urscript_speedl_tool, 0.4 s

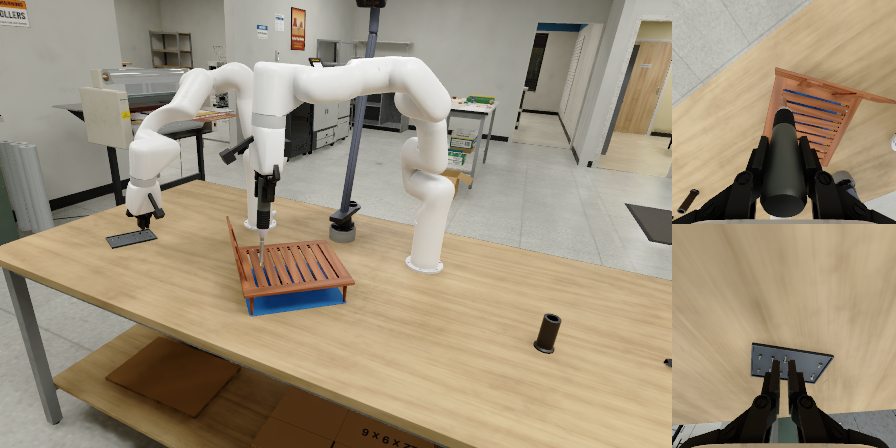R -615 553 1270, -18 97 16, -63 1 -78, 8. L -152 307 928, -6 100 -2, -54 -2 84, 32. Camera 646, 2 38 92, 100 -5 0

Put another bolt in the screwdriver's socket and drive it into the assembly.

speedl(in_tool([-0.114, -0.041, 0.101, 0.07, -0.26, 0.25]), a=5) # right
rq_move(229) # right
speedl(in_tool([0.006, -0.003, 0.093, 0.05, -0.13, -0.08]), a=5) # left
rq_move(255) # left
